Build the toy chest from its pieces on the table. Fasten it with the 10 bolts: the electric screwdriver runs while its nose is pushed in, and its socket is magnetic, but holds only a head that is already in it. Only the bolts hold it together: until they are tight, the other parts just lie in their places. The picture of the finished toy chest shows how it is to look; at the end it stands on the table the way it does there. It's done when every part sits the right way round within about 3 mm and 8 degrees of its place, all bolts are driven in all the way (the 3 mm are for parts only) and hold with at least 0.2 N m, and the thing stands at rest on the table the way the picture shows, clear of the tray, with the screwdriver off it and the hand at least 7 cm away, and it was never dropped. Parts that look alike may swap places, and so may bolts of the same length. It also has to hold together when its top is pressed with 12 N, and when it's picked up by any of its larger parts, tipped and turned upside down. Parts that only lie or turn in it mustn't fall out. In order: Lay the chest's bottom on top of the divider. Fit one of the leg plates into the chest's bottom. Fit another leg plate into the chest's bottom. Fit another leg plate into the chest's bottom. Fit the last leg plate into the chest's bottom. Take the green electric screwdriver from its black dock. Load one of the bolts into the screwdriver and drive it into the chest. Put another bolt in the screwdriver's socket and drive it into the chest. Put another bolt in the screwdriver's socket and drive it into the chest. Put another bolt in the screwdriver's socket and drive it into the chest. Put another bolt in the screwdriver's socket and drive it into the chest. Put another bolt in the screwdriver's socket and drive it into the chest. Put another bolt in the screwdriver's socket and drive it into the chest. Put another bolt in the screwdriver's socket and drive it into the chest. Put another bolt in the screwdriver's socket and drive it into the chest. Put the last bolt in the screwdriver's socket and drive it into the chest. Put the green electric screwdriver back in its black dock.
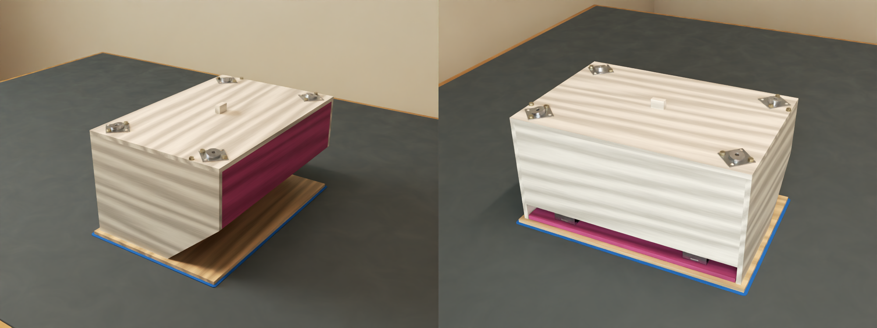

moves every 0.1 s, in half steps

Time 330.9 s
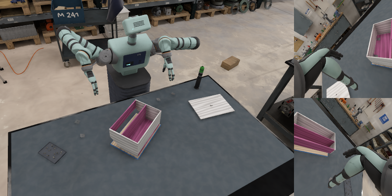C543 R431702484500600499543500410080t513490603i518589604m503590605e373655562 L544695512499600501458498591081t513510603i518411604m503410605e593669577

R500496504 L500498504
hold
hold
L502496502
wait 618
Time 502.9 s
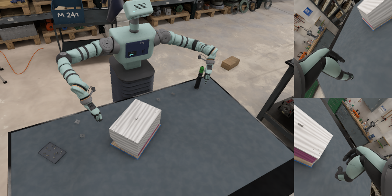C543 R442717435500600500571500429012t515522591i514557591m505537562e384672512 L618725542501600501514499599024t513485606i513434608m505463559e613704634

L437572539500518502500t501485496i501514497e471554539
L437572537500518502500t501488495i501512495
L437572535502520500500t500499498i500503497m500500501
L437570535502520500500t499505501i499497499m500500502
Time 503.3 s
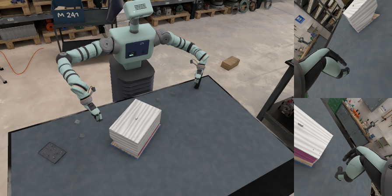C543 R442717435500600500571500429012t515522591i514557591m505537562e384673511 L606740549501600501526499597001t514470602i514450604m505463557e606715642

L435572535500518502500t498516503i498486502m500499503e455552531
L435574537500518502500t499510502i499491501m500499503
L437570539500518500500t499512501i499489501m500500502
L437570539500518500500t500502500i500498500
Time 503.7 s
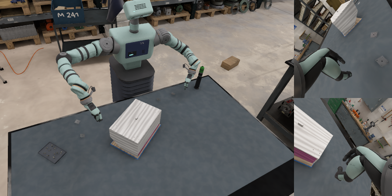C543 R442717435500600500571500429012t515522591i514557591m505537562e384672511 L590758558501600501541499591020t513483604i513438605m505463561e595725650

L439570537502518500500t500506500i500494500m500501502e449538527
L443566533502518500500t500502500i500499500
L453554529500514500500t500504500i500496500m500500501
L465542525500510500500i500498500
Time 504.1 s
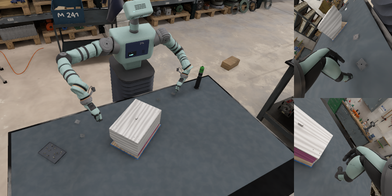C543 R442717435500600500571500429012t515522591i514557591m505537562e384673511 L578773565501600501552499586026t512487604i513434605m505464563e584732656

L476528517500508500500
L484516508
L494506504
hold
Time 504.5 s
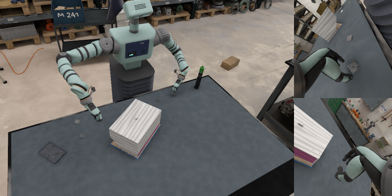C543 R442717435500600500571500429012t515522591i514557591m505537562e384673511 L574778567501600501555498584028t512489604i513432605m505463562e581734658

hold
hold
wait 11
L498502504
L494508506
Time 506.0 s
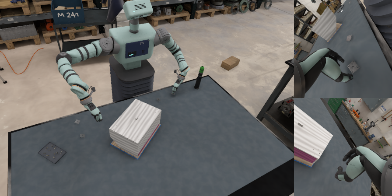C543 R442717435500600500571500429012t515522591i514557591m505537562e384673511 L574778567501600501555498584028t512489604i513432605m505463562e581734658

L490514508e482510502
L488520508
L490520506
L496518504
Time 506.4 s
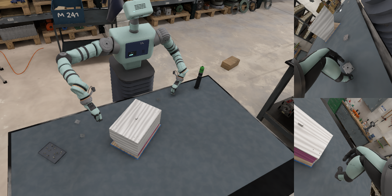C543 R442717435500600500571500429012t515522591i514557591m505537562e384673511 L572783568501600501555498584028t512489604i513432605m505463562e577736659

L500512502
L502508502500500502500
hold
hold
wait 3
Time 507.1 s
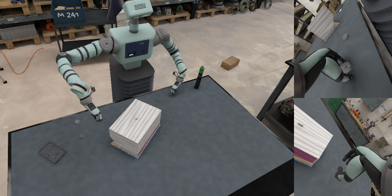C543 R442717435500600500571500429012t515522591i514557591m505537562e384673511 L572784568500600501555499584028t512489604i513432605m505463562e576736659

hold
Li500501500
Lt501497500i500503500
Lt500495500i500505500m500500499
L500500502t501489499i501510499m500500497
Lt501485498i501514498
Lt501486498i501512498m500500497
Lt501490498i501509498m500500497
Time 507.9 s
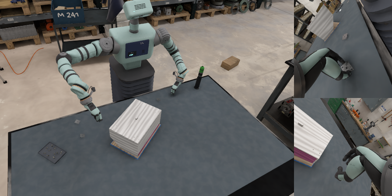C543 R442717435500600500571500429012t515522591i514557591m505537562e384673511 L572784568500600501555499584010t513477603i514445604m505463559e576736659

Lt500498500i500501500
Lm500500497
Lt500500501i500500501
L500498502498500500500t500498500i500502500m500500498
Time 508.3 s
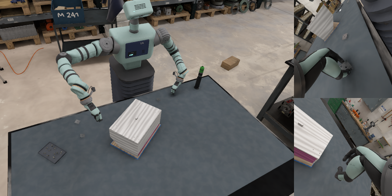C543 R442717435500600500571500429012t515522591i514557591m505537562e384673511 L572784568500600501555499584007t514474603i514446604m505463556e576736659

L502498504492500504500t500496500i500504500
L504498508486500508500t500494499i500506499m500499499
L506498508482500510500t500497500i500503500
L506500510480500512500t500497499i500504499m500500501
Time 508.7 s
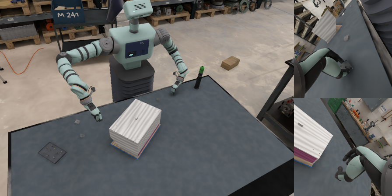C543 R442717435500600500571500429012t515522591i514557591m505537562e384673511 L572784569495600492555509583005t513472603i513447605m505463555e574736662

L508502512480500512500i501505499e474504515
L508502512480500512500t500497499i501507498
L506502512480500512500
L506500512482500512500t500497500
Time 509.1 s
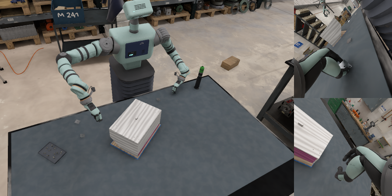C543 R442717435500600500571500429012t515522591i514557591m505537562e384673511 L573784570486597478553526581000t513469602i514452603m506463556e569736665

L506500512482500512500t500497500i500503500m500500499
L506498512486500510500t500496499i500504499
L504498510492500504500t500496499i500506498
L502498508t501494498i501507497m500499498
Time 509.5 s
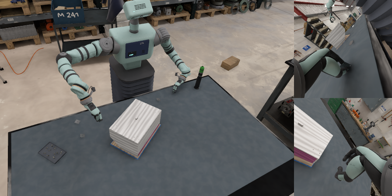C543 R442717435500600500571500429012t515522591i514557591m505537562e384673511 L574784572480593469551537578000t513467602i514453603m506463555e566736666

L502496506
Lt501494498
Li501506498
hold
